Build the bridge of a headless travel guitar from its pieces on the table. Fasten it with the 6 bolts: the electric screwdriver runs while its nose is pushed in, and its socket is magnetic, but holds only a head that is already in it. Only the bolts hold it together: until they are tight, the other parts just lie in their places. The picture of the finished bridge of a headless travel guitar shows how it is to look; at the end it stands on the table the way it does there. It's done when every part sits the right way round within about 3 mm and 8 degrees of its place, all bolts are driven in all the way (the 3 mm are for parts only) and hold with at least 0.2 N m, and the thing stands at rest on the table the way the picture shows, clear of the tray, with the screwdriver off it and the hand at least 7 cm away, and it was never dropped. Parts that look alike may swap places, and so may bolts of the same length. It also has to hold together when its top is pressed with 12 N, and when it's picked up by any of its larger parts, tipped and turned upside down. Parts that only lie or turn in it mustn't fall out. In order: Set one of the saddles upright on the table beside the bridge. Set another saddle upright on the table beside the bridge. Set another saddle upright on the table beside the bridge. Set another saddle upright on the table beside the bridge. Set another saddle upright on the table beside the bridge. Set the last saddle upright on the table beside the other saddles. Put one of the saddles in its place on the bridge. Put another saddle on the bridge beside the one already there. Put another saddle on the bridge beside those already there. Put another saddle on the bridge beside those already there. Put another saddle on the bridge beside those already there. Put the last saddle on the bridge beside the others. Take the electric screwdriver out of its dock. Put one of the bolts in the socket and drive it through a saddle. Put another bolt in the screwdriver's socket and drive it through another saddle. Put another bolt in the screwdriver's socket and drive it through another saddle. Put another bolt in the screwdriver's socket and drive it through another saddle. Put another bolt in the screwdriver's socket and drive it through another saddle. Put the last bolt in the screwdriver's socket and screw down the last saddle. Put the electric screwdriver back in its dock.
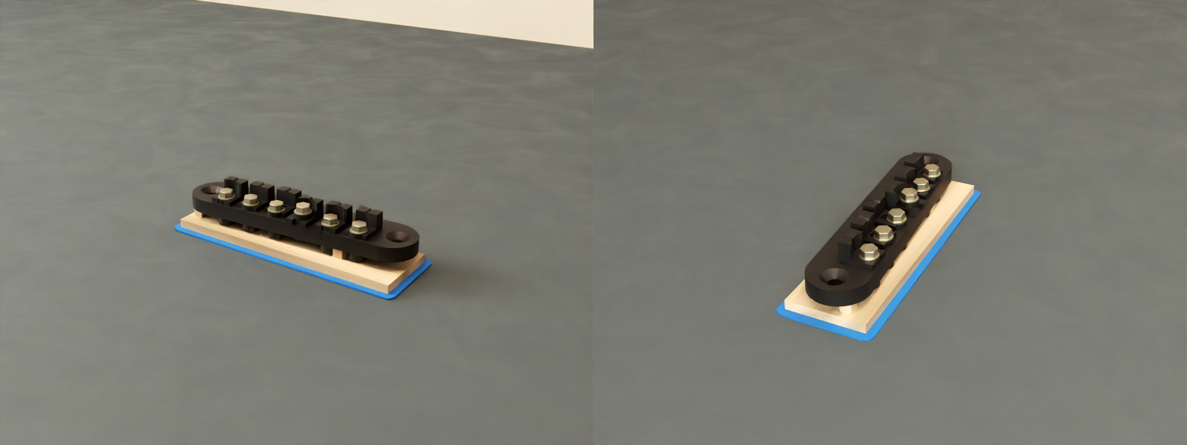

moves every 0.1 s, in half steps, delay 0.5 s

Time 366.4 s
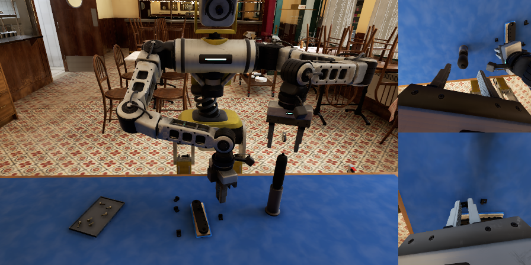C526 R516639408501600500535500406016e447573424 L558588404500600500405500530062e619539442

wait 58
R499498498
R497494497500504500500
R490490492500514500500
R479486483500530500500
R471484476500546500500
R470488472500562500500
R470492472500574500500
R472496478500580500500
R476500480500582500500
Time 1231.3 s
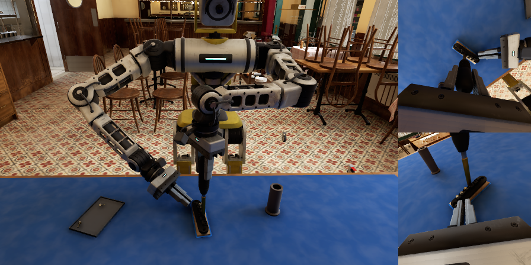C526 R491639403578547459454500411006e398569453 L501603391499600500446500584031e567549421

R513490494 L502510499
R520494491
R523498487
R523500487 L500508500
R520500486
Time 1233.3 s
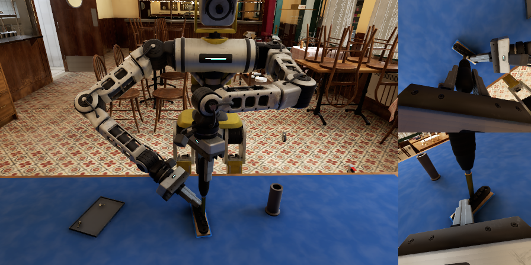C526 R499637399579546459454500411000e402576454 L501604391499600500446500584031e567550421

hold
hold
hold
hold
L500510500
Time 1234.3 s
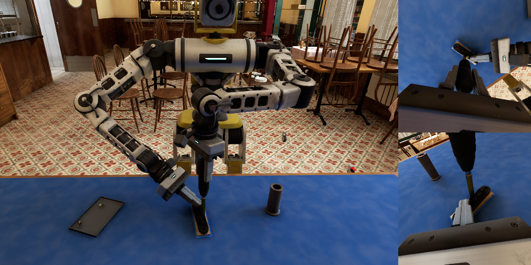C526 R499637399579546459454500411000e402575453 L501604391500600500446500584031e567550421

hold
L500510500
L500510500
hold
hold
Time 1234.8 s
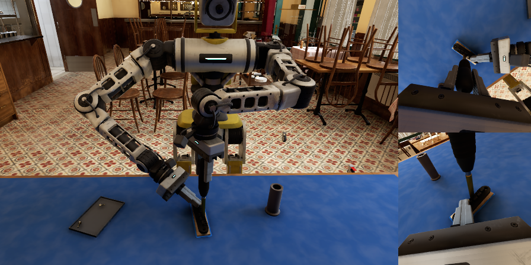C526 R499637399579546459454500411000e402575453 L501605391500600500446500584031e567550421

hold
hold
hold
hold
hold
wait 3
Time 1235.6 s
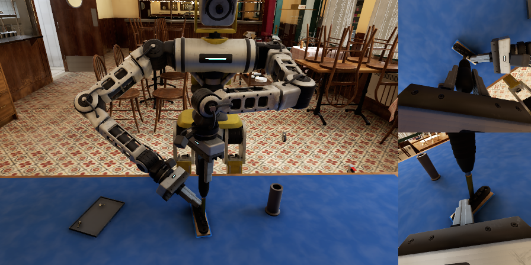C526 R499637399579546459454500411000e402575453 L501605391500600500446500584031e567550421

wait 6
L500508500
L502504499
L502498499
L500492500
L500486500
L500480500
L500478500
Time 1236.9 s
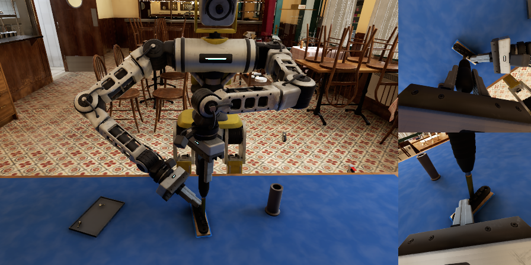C526 R499637399579546459454500411000e402575453 L501605391500600500446500584031e567550421

L500486500
L500492500
L500496500
hold
hold
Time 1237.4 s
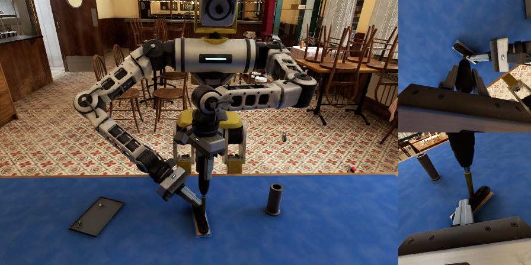C526 R499637399579546459454500411000e402575453 L501602391499600500446500584031e567549421

hold
hold
hold
hold
hold
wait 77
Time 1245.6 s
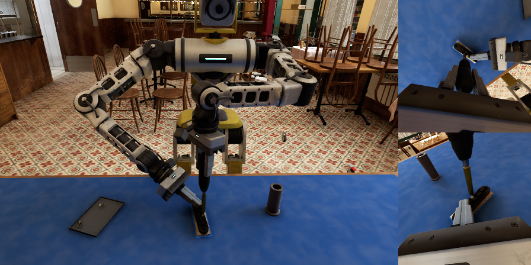C526 R499637399579546459454500411000e402575453 L501600391499600500446500584031e567548420

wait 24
L500498500
R495500504 L500494500
R488494508 L500488500
R483484510 L498480501
R478476510501500502500 L497472499
R475476512503502507500 L497470499
R468480512508504512500 L500470500
R458484510514508520500 L501468502
R448488506518512529513 L503466501
R434494506524520537500 L502468504
R426498506527526540500 L497472508
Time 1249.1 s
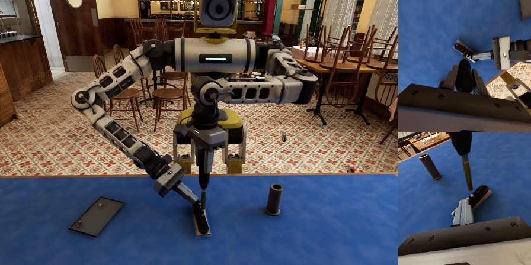C526 R495634400578547459454500411000e399573456 L501596391499600500446500584031e567547420

R421502505531532539500 L492476517
R417502507532540536500 L490480527
R416504508532548531500 L487486534
R416504508534552526500 L486492537
R414508509533558520500 L489496529
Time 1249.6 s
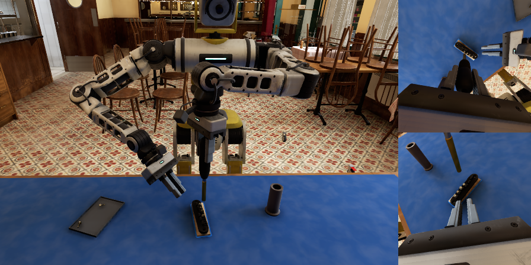C526 R483630403561569461445501417013e394572466 L501588391499600500446500584031e567543420

R415510506531566514500 L493498519
R417512507531572510500e497490495
R419512506527576505500
R422514507523578503500
R425516508519580498500 L501498502
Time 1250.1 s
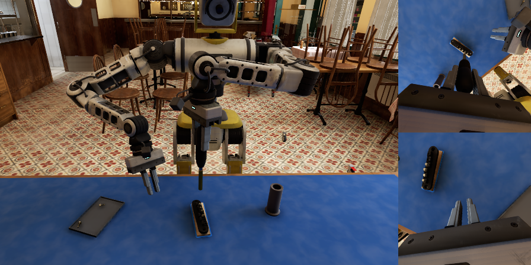C526 R460631405522593470417501444013e392568465 L498584399499600500446500584031e566541420

R426520507515582495500
R431522508512580497500
R446522507507566497500
R460522505504548498500
R479520503502528499500
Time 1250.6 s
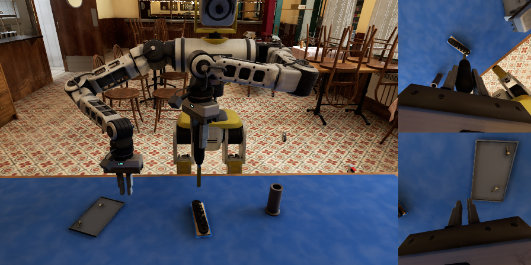C526 R438634406500599489400501510013e391566466 L497584401499600500446500584031e566541420

R494514501
R500506500500502500500
hold
hold
hold
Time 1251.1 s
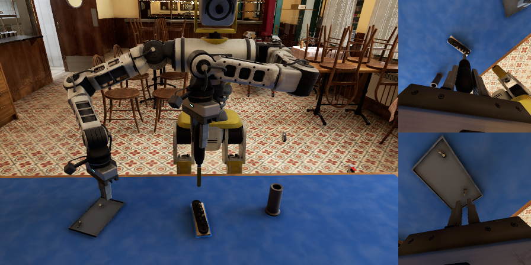C526 R422640408500600500427500568013e389564470 L498584401499600500446500584031e566541420

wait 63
R499502498
R498506496
R497508495500498500500
R499508494
R500508496500498500500
R500508500
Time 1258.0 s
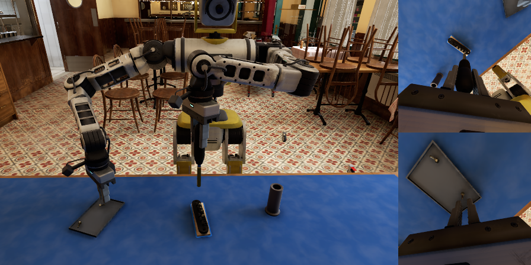C526 R421641408500600500430500572013e389564470 L498584401499600500446500584031e566541420

R500508500
R500508500
R500508500
R500508500
R500508500
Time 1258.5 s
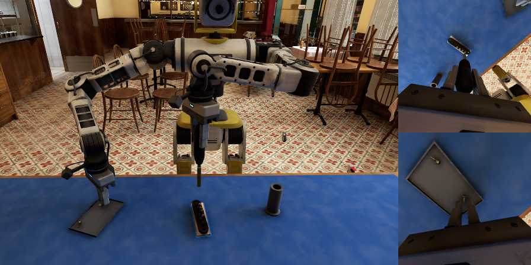C526 R421643407500600500429500571013e390566469 L498584401499600500446500584031e566541420

R501508502
R500500500
hold
hold
hold
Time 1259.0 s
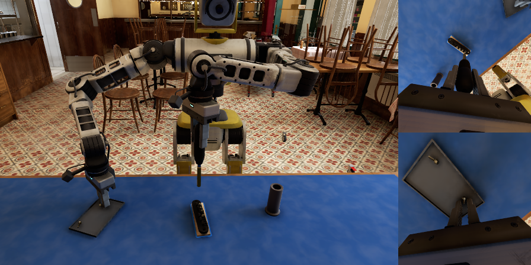C526 R420645407500600500429500571013e390567468 L498584401499600500446500584031e566541420

hold
hold
R500500500500500500497
hold
R500500500500500500497
hold
R500500500500500500497
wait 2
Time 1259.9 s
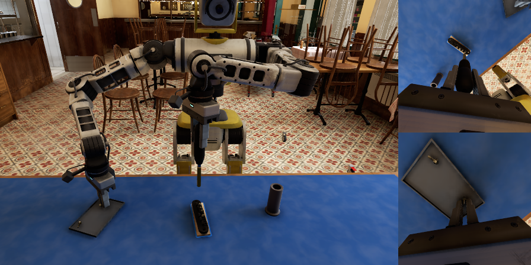C526 R420646407500600500429500571010e390567468 L498584401499600500446500584031e566541420

hold
hold
R500500500500500500507
hold
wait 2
R500500500500500500507
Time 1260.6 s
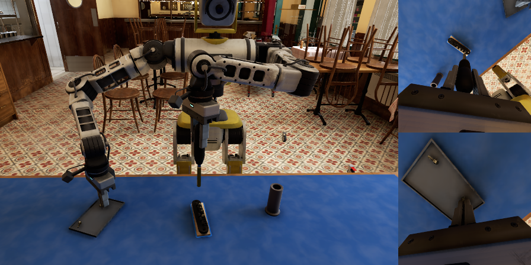C526 R420646407500600500429500571003e390567468 L498584401499600500446500584031e566541420

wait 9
R500500500500500500509
R500496500
R500492500
R501482502
R502474504499496498500
R511468510496486495500
R524468520490472493509
R537472527483456488500
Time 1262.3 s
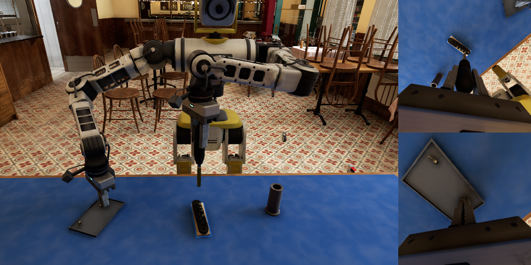C526 R420646407500600500429500571003e390567468 L498584401499600500446500584031e566541420

R548476533481442482500
R557480538478434481500
R561484538478430481500
R562486533477430480500
R563486528477430480500
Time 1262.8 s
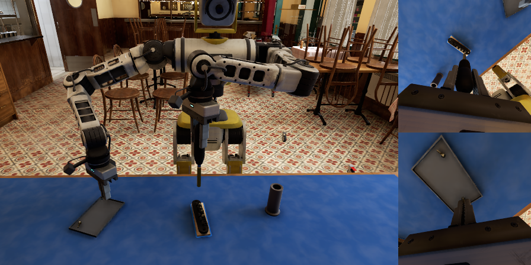C526 R423639409503600496422505562004e387562471 L498584401499600500446500584031e566541420

R567486522474430481500
R572488518471432480500
R577488509467434480500
R578490502464438479500
R578490493459446477500
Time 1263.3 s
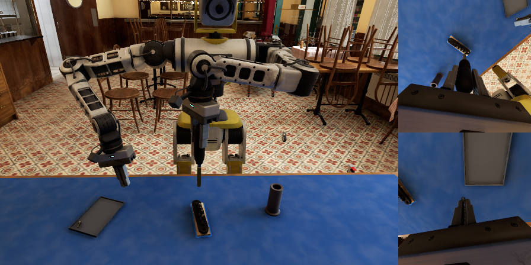C526 R438633419526595485404527504004e383551479 L498584401499600500446500584031e566541420

R578490484455454474500
R577492476454462471500
R570494470453472469500
R563496465455484468500
R559498460456492467500
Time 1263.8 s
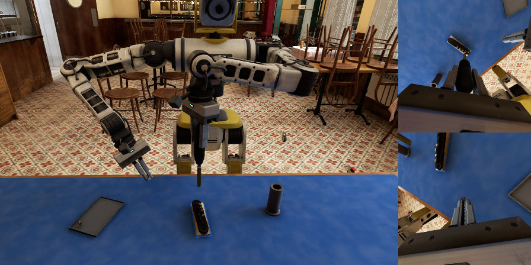C526 R458630422553583484428534440004e384554479 L498584401499600500446500584031e566541420

R557500456459500464500
R554502455463506462500
R550504460467510467500
R545504464474512472500
R539504469485510481500
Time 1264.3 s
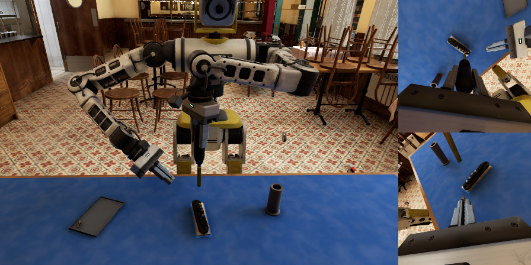C526 R478628415578556473458517411004e389569478 L498584401499600500446500584031e566541420

R533504476491506491500
R525502482496502495500
R516502491
R507500497
R504500498
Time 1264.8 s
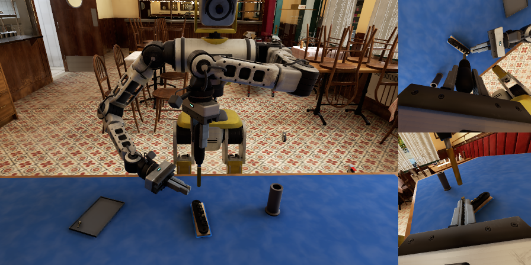C526 R492629404588518457456501410004e409596487 L498584401499600500446500584031e566541420

hold
hold
hold
hold
hold
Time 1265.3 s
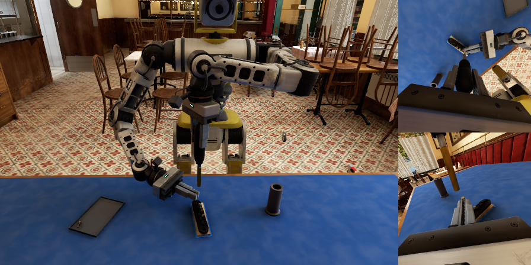C526 R497629400588512454453501412004e417601486 L498584401499600500446500584031e566541420

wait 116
L497504497
L495510494
L495514494
L496514495
L497512497
L499508498
L499506498
L500506500
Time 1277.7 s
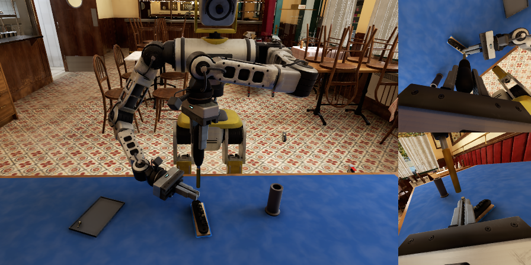C526 R498629400588512454453500412004e417601486 L497585400499600500446500584031e566542420

hold
L501504502
R500496500 L500506500
L500508500
L498508501
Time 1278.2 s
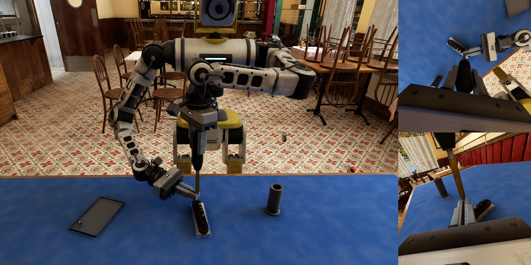C526 R498629400588512454453500412004e417601486 L496588399499600500446500584031e565544420

L499508503
L501508502
L503508501
L503508501
R500498500499500498509
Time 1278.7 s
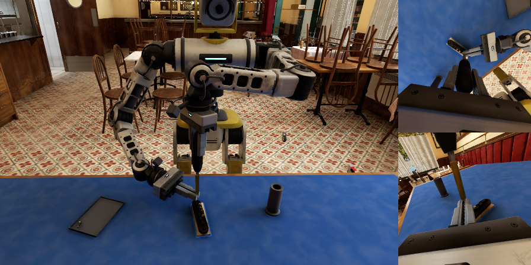C526 R498630400588512454453500412004e416601486 L496589399499600500446500584031e565544420

R500496500
hold
hold
hold
hold
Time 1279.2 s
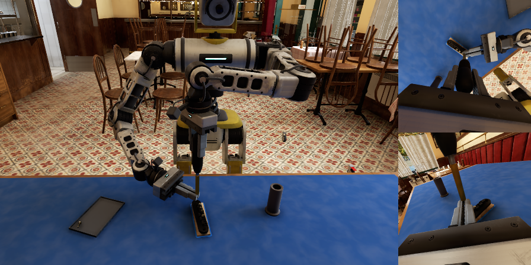C526 R498630400588513454453500412004e416601486 L496590400499600500446500584031e565545420

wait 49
R500498500500500500514
R500498500500500500505
R500498500500500500497
R498504501500500500497 L500500500
R498504501500500500497 L500496500
L500494500
